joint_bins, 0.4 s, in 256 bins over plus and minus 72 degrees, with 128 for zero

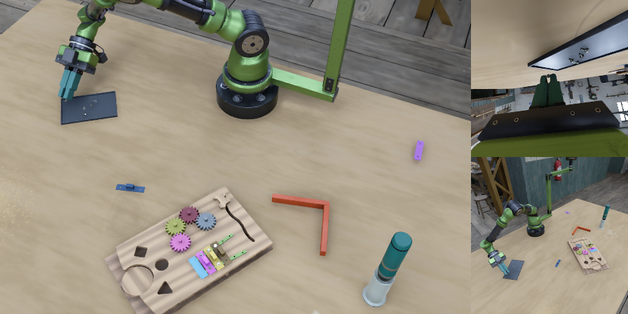R joints 53 54 -40 101 -56 -99 67, 232 -425 43, 81 4 -58, -5 100 -1, 6. Camera 936 397 993, -57 -26 -78, -42 91 0

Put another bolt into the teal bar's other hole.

119 115 131 137 118 118 124 0
